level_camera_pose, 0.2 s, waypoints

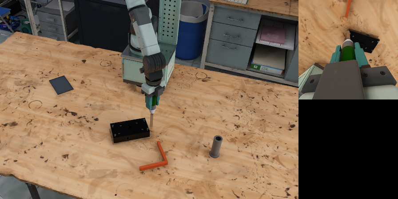R 38 935 1036, 0 100 0, -74 0 -68, 34. Camera 1161, 2 66 75, 100 -3 0
R509734509500600500426500432034

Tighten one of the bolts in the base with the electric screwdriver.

R507736510500600500426500432024
